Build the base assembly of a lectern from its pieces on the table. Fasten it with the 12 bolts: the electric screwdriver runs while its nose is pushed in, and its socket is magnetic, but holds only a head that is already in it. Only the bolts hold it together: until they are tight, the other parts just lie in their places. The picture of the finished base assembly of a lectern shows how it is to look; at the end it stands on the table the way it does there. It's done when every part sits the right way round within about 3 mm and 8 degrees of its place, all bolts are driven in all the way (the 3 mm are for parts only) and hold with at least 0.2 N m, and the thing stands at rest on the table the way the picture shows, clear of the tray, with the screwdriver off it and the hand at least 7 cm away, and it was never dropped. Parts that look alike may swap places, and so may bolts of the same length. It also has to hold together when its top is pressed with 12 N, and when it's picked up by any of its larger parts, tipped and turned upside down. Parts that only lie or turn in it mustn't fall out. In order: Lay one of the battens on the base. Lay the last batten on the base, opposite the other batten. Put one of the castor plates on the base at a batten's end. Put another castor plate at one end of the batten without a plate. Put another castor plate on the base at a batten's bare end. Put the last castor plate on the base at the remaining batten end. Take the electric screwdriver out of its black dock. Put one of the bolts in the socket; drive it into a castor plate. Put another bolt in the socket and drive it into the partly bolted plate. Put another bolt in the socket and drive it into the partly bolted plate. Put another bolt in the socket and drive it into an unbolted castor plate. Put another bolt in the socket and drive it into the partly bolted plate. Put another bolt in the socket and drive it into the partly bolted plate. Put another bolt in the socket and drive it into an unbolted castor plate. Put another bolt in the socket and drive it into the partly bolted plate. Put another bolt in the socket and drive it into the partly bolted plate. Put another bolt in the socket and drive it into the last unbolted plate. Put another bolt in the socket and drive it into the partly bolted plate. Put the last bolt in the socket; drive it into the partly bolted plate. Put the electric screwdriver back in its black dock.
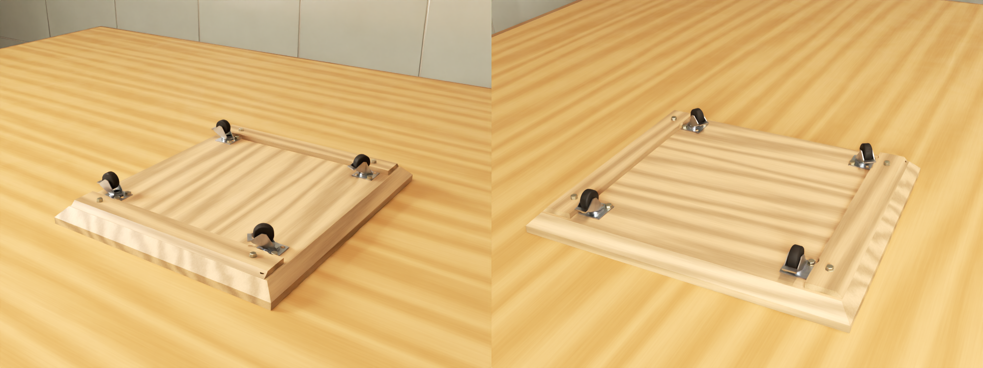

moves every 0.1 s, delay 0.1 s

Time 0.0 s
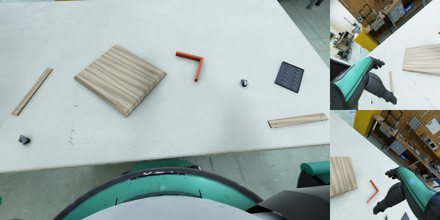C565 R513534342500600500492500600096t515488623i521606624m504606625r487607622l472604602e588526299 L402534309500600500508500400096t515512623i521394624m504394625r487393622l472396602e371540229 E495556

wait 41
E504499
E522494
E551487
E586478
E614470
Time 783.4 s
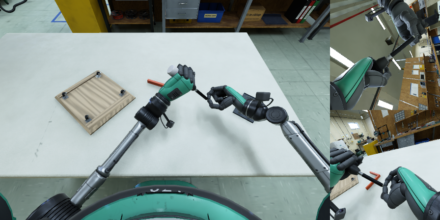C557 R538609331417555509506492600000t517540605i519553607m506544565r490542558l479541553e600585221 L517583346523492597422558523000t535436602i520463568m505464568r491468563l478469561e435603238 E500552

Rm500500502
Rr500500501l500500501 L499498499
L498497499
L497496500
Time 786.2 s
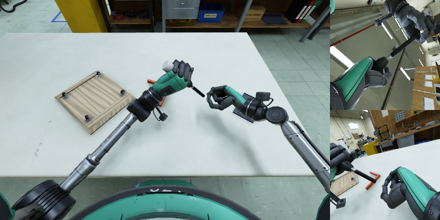C557 R538609331417555509506492600000t518540606i519553607m506544567r490542560l478541554e600585221 L514575345536478590427553542000t535436602i520463568m506464568r491468564l478469561e426600246 E500552

L495494500
hold
hold
hold
Lr498491491
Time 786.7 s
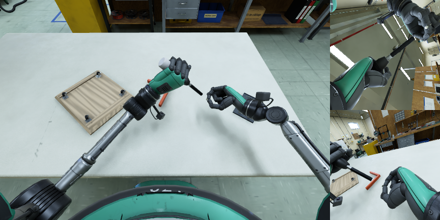C557 R538609331417555509506492600000t518540606i519553607m506544567r490542560l478541554e601585221 L513574345536478590427553543000t535436602i520463568m505464568r490468563l478469561e425600246 E500552

hold
Lm500492492
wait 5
Lr499491492
hold
hold
hold
hold
Lm500491493
hold
hold
Li501492488
Lr500491491
hold
hold
R502501501500499498500
R509503503502496495500
R517506505504493491500 Lr499491492
R526509507506489487500 Lm500492492
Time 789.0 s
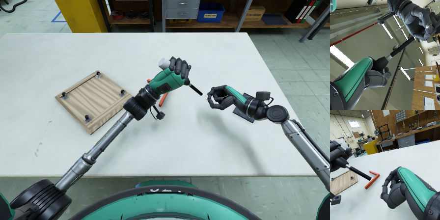C557 R541611332419559507501490600000t518540606i519553607m506544567r490542560l478541554e602584223 L513574345536478590427553543000t535436602i520463568m506464568r491468563l478469561e425600246 E500552

R533510508507486484500
R535511509508485482500
R535511509508485482500
R536511508508486482500 Lr498491492
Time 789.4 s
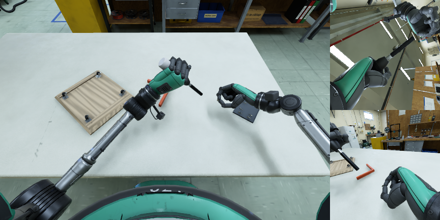C557 R555616335435576499478482596000t518540606i519553607m506544567r490542560l478541554e606581231 L513574345536478590427553542000t535436602i520463568m506464568r491468563l478469561e425600246 E500552

R536511507508486482500
R536513507507485482500
R535514507507485482500 Li501491489
R535513507508485482500
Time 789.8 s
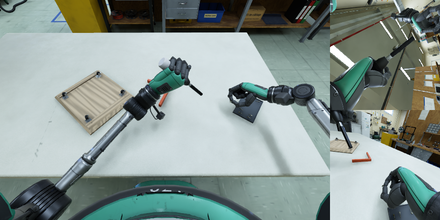C557 R572622338458591496452481586000t518540606i519553607m506544567r490542560l478541554e609577238 L513574345536478590427553542000t535436602i520463568m506464568r491468563l478469561e425600246 E500552

R534512506508485482500
R533512506508486482500
R530513506507487483500
R523516504506490487500
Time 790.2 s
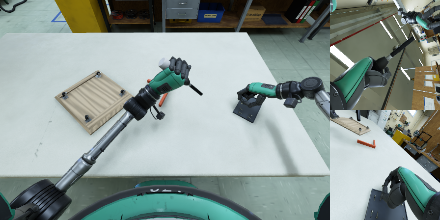C557 R588628341483599501431487571000t518540606i519553607m506544567r490542560l478541554e609575244 L513574345536478590427553542000t535436602i520463568m506464568r491468563l478469561e425600246 E500552

R516518502504493491500
R508517501502496495500
R502514500t500502499 Lr499491491
R500511501 Li500491489
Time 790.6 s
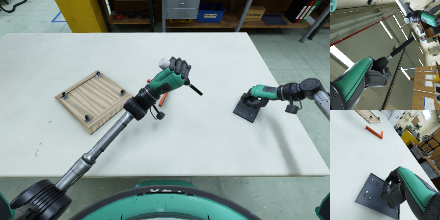C557 R594636342494600505423492564000t518540606i519553607m506544567r490542560l478541554e608576246 L513574345536478590427553542000t535436602i520463568m506464568r491468563l478469561e425600246 E500552

R501508502
R502506503
R502505503
R502503502
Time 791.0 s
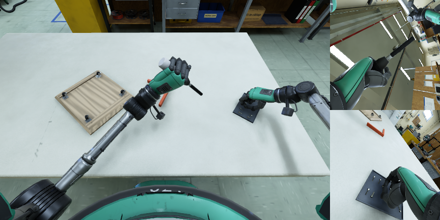C557 R595639343494600505423492564000t518540606i519553607m506544567r490542560l478541554e606577248 L513574345536478590427553542000t535436602i520463568m506464568r491468563l478469561e425600246 E500552

R501501501
hold
hold
Li501491489
Lm499491493r500490492
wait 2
Rt500501500i500499500
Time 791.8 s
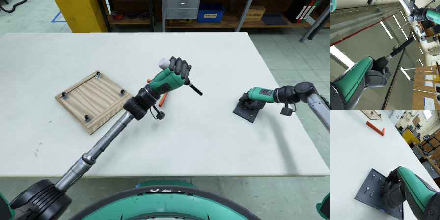C557 R595640344494600505423492564000t518540606i519553607m506544567r490542560l478541554e606578248 L513574345536478590427553543000t535436602i520462568m505464568r491468564l478469561e425600246 E500552

Rt500499500i500501500
Lr499491491l500492487
Rt500498500i500502500
R500500500t500497500i499504500m500500502r500500502l500500502 Lr498491491
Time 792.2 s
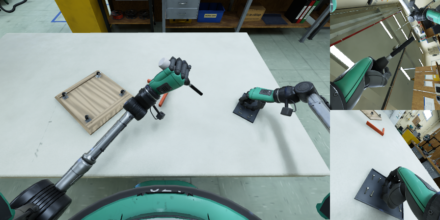C557 R595640344494600505423492564000t518539606i519554607m506544568r490542560l478541554e606578248 L513574345536478590427553543000t535436602i520462568m505464568r491468563l478469561e425600246 E500552

Rt500497500r500498503
Rm500500502r500498503 Lm500492492
Rm500500502r500499503l500500502
R500498500t500499500i500501500m500500502
R500497499t500498500i500501500m500500502r500500502
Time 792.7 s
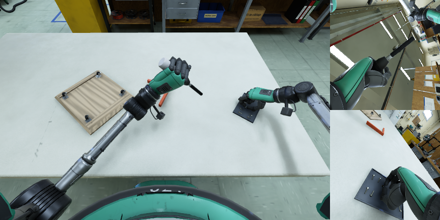C557 R595640344494600505423492564000t518536606i518558608m507544570r490540564l478541557e606578248 L513574345536478590427553543000t535436602i520463568m505464568r491468563l478469561e425600246 E500552

R500494499i500502500m500500502r500500502l501498502
R500491499m500500502
R500488500
R499487499m500500501
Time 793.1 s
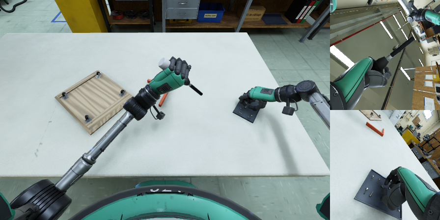C557 R595637343494600505423492564002t518535606i518560608m507544573r490540566l479539559e607576247 L513574345536478590427553543000t535436602i520463568m505464568r491468563l478469561e425600246 E500552

R499490499m500499501 Ll501491488
Lm500491493
R500499500
hold
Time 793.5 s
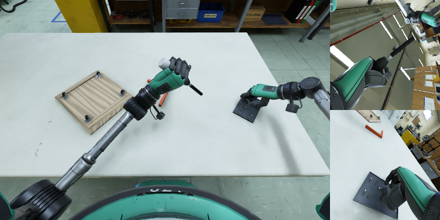C557 R595634343494600505423492564002t518534606i518560608m507543574r490540566l479539559e608576247 L513574345536478590427553543000t535436602i520462568m505464568r491468563l478469561e425600246 E500552

hold
hold
hold
Lr499490492
hold
Li501492488
Lm500492492
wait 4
Lr499491491l500492488
R502499502
R504499504
R503499504
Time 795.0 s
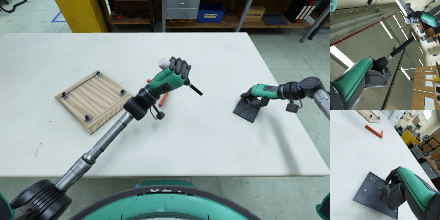C557 R596634344494600505423492564002t518534606i518560608m507543574r490540566l479539559e608576248 L513574345536478590427553543000t535436602i520463568m506464568r491468563l478469561e425600246 E500552

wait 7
Li501491489
hold
hold
hold
hold
R500501499500502500500
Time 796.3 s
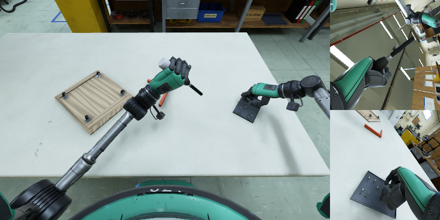C557 R596634345494600505423492564002t518534606i518560608m507543574r490540566l479539559e608576248 L513574345536478590427553543000t535436602i520463568m506464568r491468563l478469561e425600246 E500552

R499504499500503500500
R498507498500505500500
R498509498500506500500
R499509498500505500500
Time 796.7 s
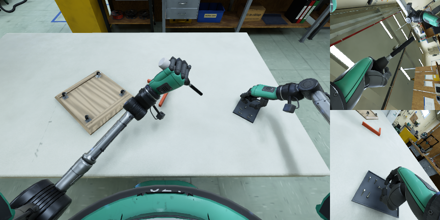C557 R596637344495600505428493569002t518534606i518560608m507543574r490540566l479539559e607577246 L513574345536478590427553543000t535436602i520463568m506464568r491468563l478469561e425600246 E500552

R499508498500503500500
R500505499
R500504499
R500503500
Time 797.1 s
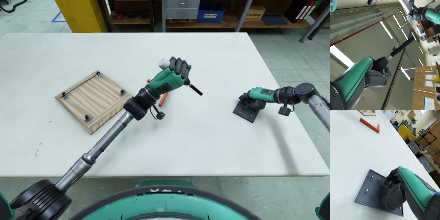C557 R596639344495600505430492571002t518534606i518560608m507543574r490540566l479539559e607578245 L513574345536478590427553543000t535436602i520463568m506464568r491468563l478469561e425600246 E500552

hold
hold
Lm499491493
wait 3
R500501500
R500502500 Lr499490492
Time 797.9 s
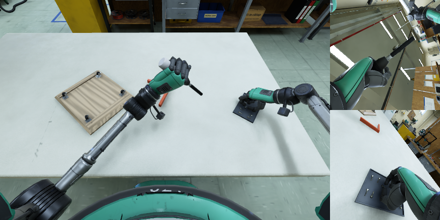C557 R596640344495600505430493571002t518534606i518560608m507543574r490540566l479539559e606578246 L513574345536478590427553543000t535436602i520463568m505464568r491468563l478469561e425600246 E500552

R500503499
R500503499
R500503500t500500501 Li500491489m500491492
R499503500 Ll500492487
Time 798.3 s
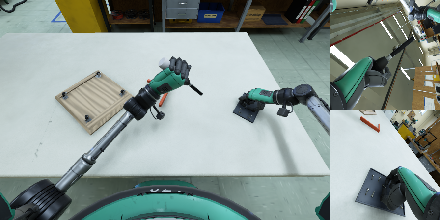C557 R596641344495600505430492571001t518535605i518560607m507543574r490540566l479539559e606578246 L513574345536478590427553543000t535436602i520463568m505464568r491468564l478469561e425600246 E500552

Rt500499502
Rt500499501
R500504500t500501500i500498499r500501499
R500501500t501504499i501496498m500500497r500500497l500501498 L500499500
Rt501505499i501495498l501500497 Lr499491491
R500504500m500500497r500500497l501500497
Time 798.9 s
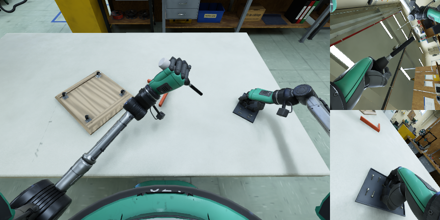C557 R596641344495600505430493571000t518537605i519557606m507543572r490540565l479539558e606578246 L513573345536478590427553543000t535436602i520462568m505464568r491468564l478469561e425600246 E500552

Rt500503499i500497499m500500497r500500497l501500498
R500499499i500498500m500500497r500500497l500500498
Ri500498500m500500497r500500497l500500498 Li501492489
Rt500502500i500497500m500500497r500500497l500500498
